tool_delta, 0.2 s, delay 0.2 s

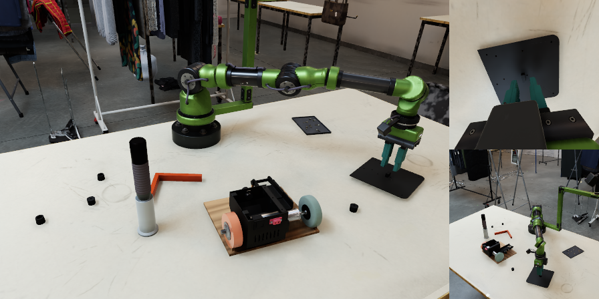R 480 503 837, 0 100 0, 70 0 -71, 24. Camera 557, 1 49 87, 100 -2 0

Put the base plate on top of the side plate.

R503498526499501500500
